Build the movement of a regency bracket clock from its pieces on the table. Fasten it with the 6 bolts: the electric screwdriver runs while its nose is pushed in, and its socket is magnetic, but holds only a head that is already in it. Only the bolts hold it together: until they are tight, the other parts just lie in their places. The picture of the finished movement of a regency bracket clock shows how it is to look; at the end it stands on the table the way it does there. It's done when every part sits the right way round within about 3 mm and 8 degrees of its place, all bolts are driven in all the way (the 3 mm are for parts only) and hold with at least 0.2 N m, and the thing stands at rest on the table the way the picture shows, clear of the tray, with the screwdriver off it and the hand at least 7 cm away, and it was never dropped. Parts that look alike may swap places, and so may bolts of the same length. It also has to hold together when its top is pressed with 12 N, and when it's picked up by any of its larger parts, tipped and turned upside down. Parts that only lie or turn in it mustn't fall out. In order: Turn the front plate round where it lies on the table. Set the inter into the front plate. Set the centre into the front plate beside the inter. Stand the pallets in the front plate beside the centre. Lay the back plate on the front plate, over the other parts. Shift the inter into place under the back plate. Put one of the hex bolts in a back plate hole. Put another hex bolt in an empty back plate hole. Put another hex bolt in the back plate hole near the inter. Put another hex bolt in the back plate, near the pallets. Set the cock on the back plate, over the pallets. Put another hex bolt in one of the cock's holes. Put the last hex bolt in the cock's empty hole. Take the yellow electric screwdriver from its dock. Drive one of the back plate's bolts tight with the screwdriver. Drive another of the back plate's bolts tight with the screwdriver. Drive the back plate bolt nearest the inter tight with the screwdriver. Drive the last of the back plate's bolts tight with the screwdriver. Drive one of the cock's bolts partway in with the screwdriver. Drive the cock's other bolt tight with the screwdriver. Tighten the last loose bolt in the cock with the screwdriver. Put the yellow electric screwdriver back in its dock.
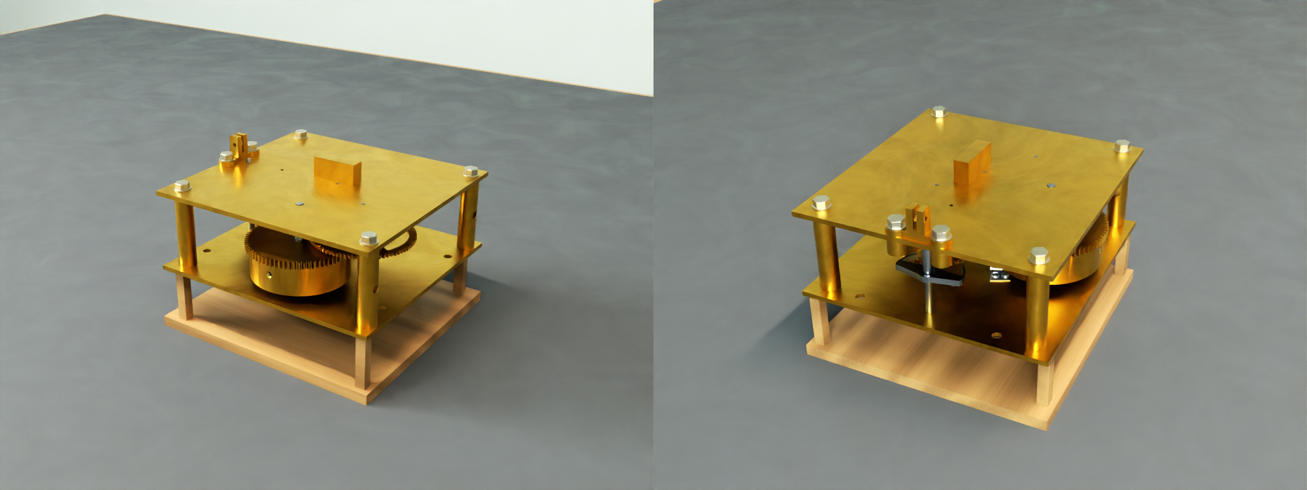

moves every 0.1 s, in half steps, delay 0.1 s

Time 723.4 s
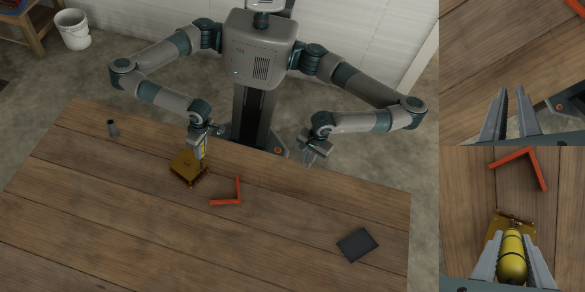C555 R489814456501600499452500412031e417747502 L595815446499600500423499564014e678753465

R496502503
R497506505
R496510503
R494512503
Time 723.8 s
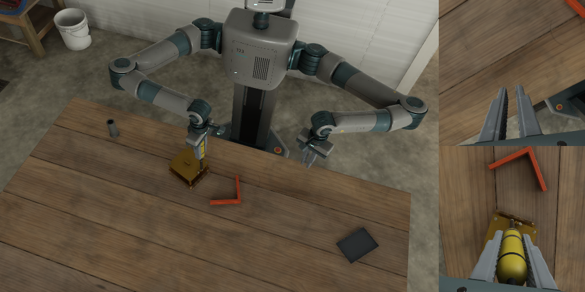C555 R489815456501600499452500412031e417748502 L595815446499600500423499564014e678753465

R494510503
hold
hold
hold
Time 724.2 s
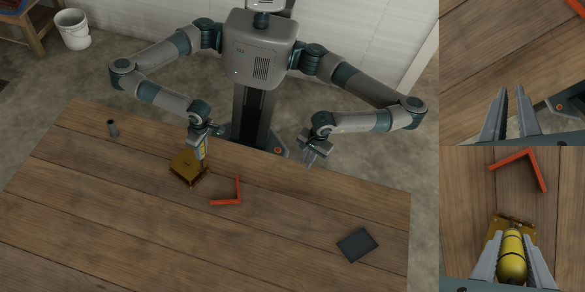C555 R489816456502600499452500412031e416748503 L595815446499600500423499564014e678753464

hold
hold
hold
hold
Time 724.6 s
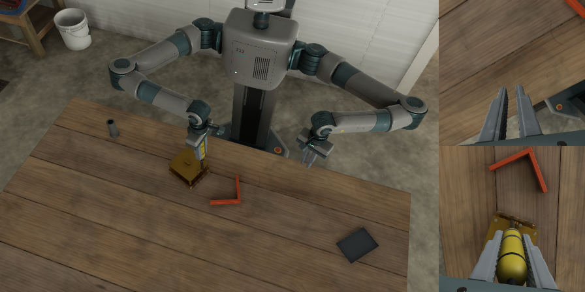C555 R489816456502600499452500412031e416749503 L595815446499600500423499564014e678753464

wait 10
R493500504
R493494504
R492490502
R492488502
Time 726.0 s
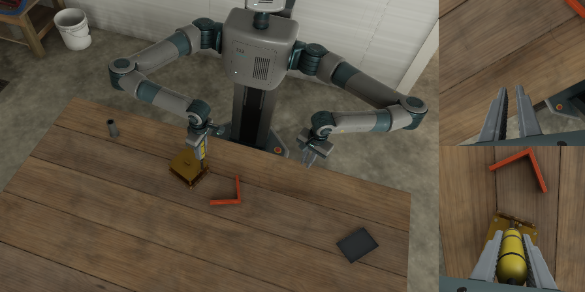C555 R489815456502600499452500412031e416748503 L595815446499600500423499564014e678753464

R494490501
R496490503
hold
hold
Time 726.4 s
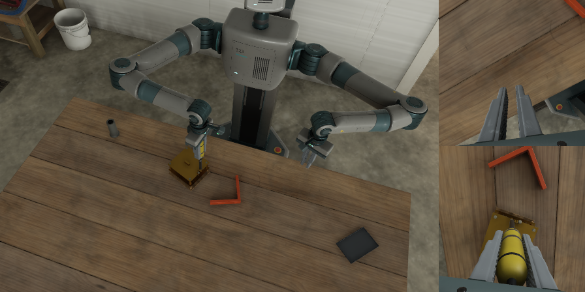C555 R488814456499600500452500413031e417747502 L595815446499600500423500564014e678753464

hold
R500494502
hold
hold
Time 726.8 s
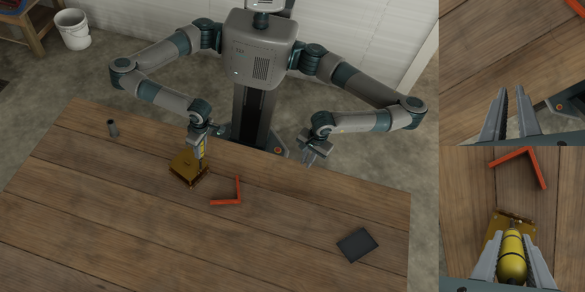C555 R488814456499600500452500412031e417747502 L595815446499600500423500564014e678753465

hold
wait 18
R499498504
hold
R499502504
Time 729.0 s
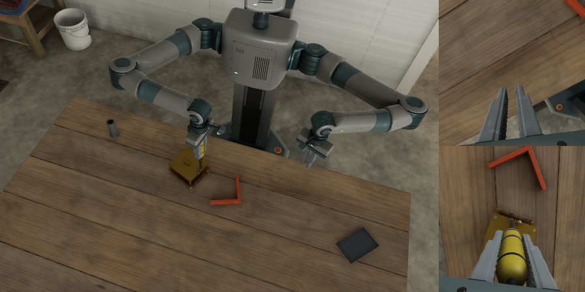C555 R488813456499600500452500412031e418747502 L595815446499600500423499564014e678753465

R499504504
hold
R498502502
hold
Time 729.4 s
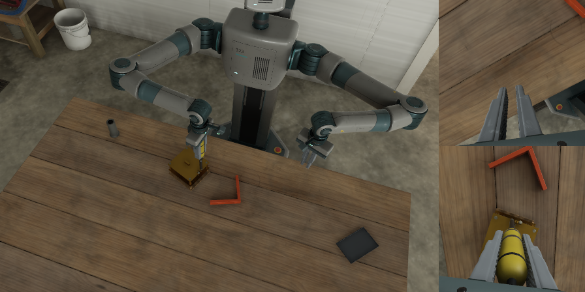C555 R488814456500600500452500412031e417747502 L595815446499600500423499564014e678753465

R498502502
hold
hold
hold
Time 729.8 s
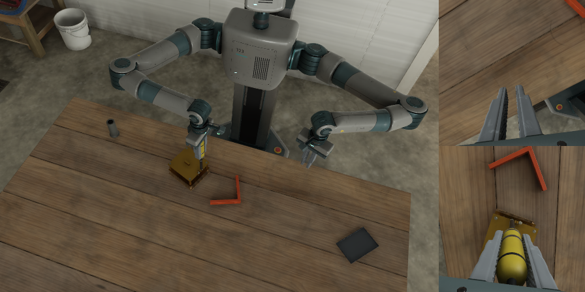C555 R489814456500600500452500412031e417747502 L595815446499600500423499564014e678753465

hold
hold
hold
hold
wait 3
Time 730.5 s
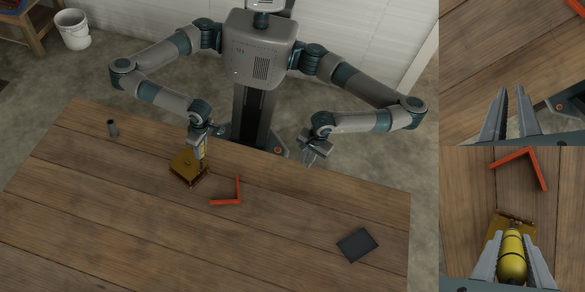C555 R489814456500600500452500412031e417748502 L595815446499600500423499564014e678753465

R497500505
hold
hold
R495502505
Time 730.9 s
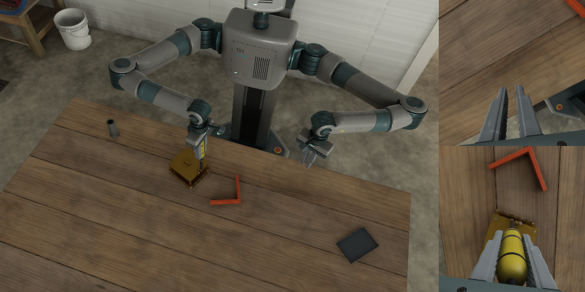C555 R489814456500600499452500412031e417748502 L595815446499600500423499564014e678753465

R494500503
R494500501
R496500501
R500502498
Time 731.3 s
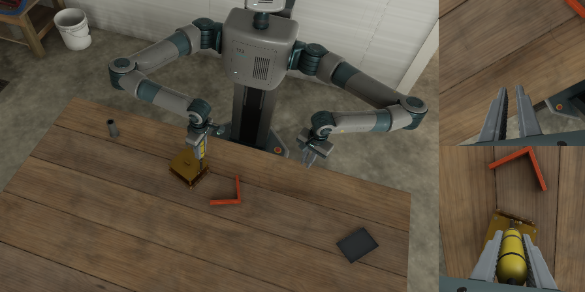C555 R488814456501600499452500412031e417748503 L595815446499600500423499564014e678753465

R502500500
R502500502
R499500506
R498498509
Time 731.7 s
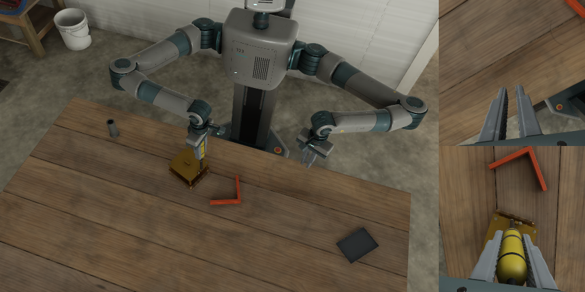C555 R489814456500600500452500413031e417748502 L595815446499600500423500564014e678753465

R494498509
R491498508
R491498504
hold
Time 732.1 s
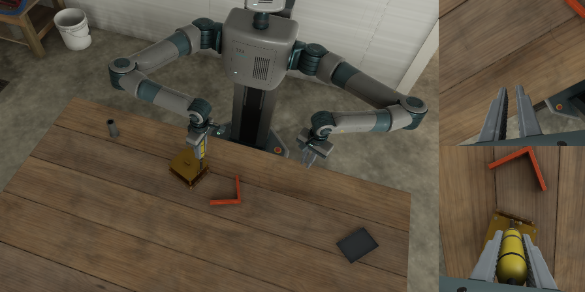C555 R488814456500600499452499412031e417747503 L595815446499600500423499564014e678753465

R496500499
R499500496
R503502495
R506502499
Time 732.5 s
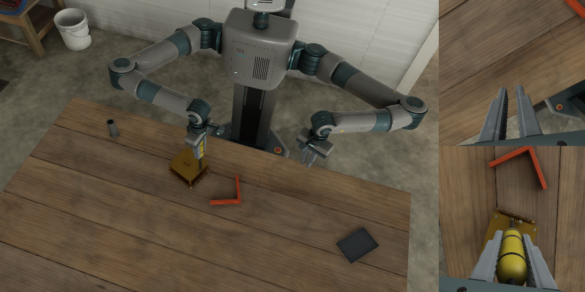C555 R488814456500600500452500412031e417747503 L595815446499600500423500564014e678753465

R505502503
R499500506
hold
hold
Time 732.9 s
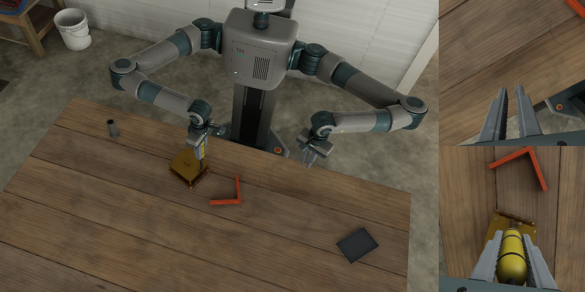C555 R489814456500600500452500412031e417748502 L595815446499600500423499564014e678753465

hold
hold
hold
hold
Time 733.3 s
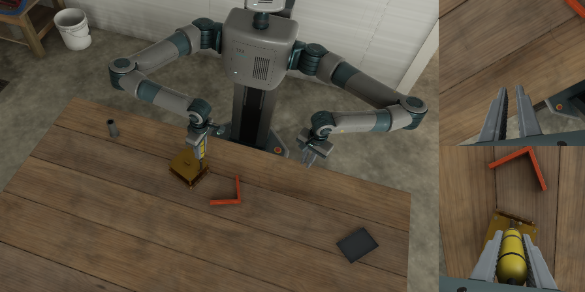C555 R488814456500600499452500412031e417748502 L595815446499600500423500564014e678753465

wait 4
R496500503
R494500501
hold
R496502499
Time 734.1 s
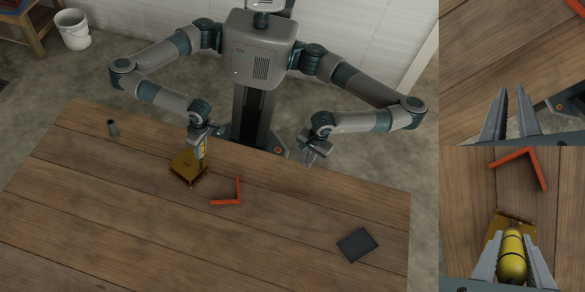C555 R488814456500600500452500412031e417748502 L595815446499600500423499564014e678753465

R498502500
R500502502
R503500504
R501500506
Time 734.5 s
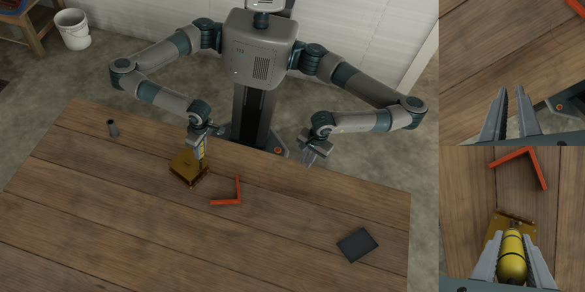C555 R488814456500600500452500413031e417748502 L595815446499600500423500564014e678753465

R500500508
hold
R493502507
R493502504
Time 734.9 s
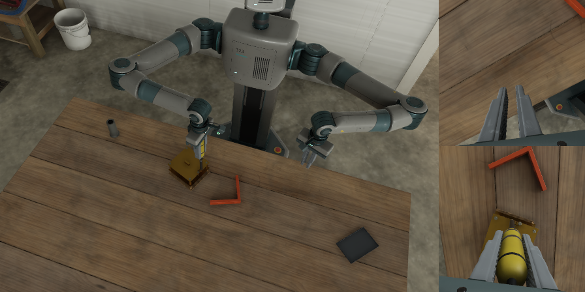C555 R489814456500600499452499412031e417748502 L595815446499600500423499564014e678753465

R492502502
R493502497
R497502496
R501500496
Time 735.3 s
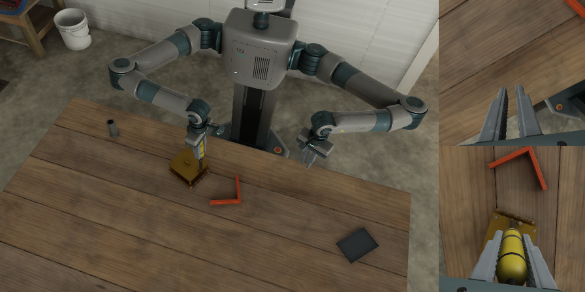C555 R488814456501600500452500412031e416748503 L595815446499600500423500564014e678753465

R504500499
R505500503
R504500507
R500502510
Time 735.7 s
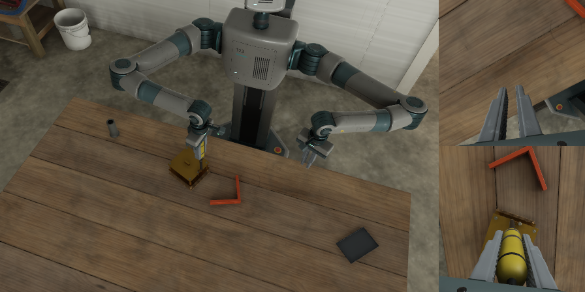C555 R489814456500600500452500413031e418748502 L595815446499600500423499564014e678753465

hold
R494502503
R494502501
hold
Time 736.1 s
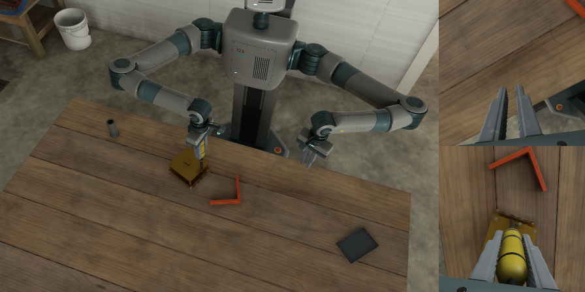C555 R489815456501600499452499412031e417748502 L595815446499600500423499564014e678753465

R496502501
hold
hold
hold
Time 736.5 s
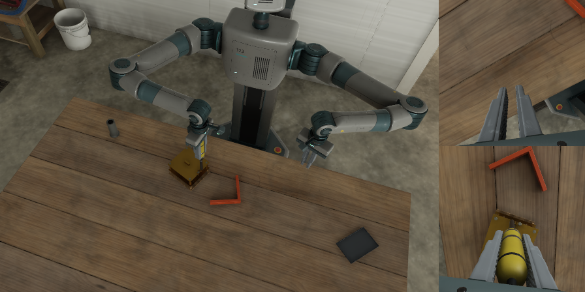C555 R489815456501600500452500412031e417748502 L595815446499600500423499564014e678753465

hold
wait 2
R496504503
R496506503
R494510503
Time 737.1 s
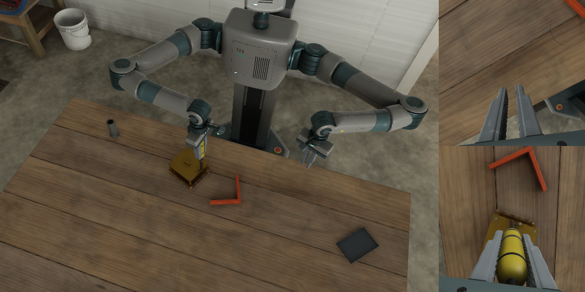C555 R489815456501600500452500412031e417748502 L595815446499600500423499564014e678753464

hold
R494508503
hold
hold
hold
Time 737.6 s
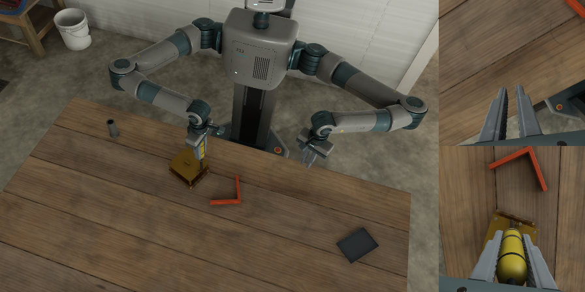C555 R489815456501600500452500412031e417749503 L595815446499600500423500564014e678753465

hold
hold
hold
hold
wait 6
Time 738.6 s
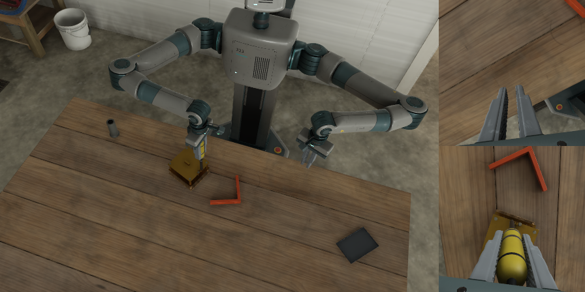C555 R489815456501600500452500412031e417749503 L595815446499600500423499564014e678753464

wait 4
R496500503
R496494501
R496490501
R496490503
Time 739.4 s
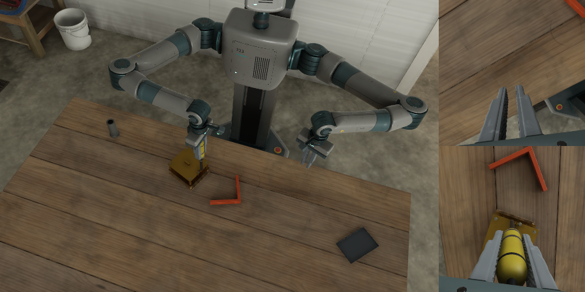C555 R489815456501600500452500412031e417748502 L595815446499600500423499564014e678753464

R497490505
R499490504
hold
hold
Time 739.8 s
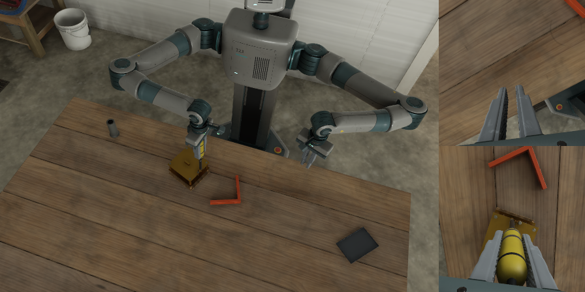C555 R488814456499600500452500413031e417747502 L595815446499600500423499564014e678753465

hold
hold
hold
hold
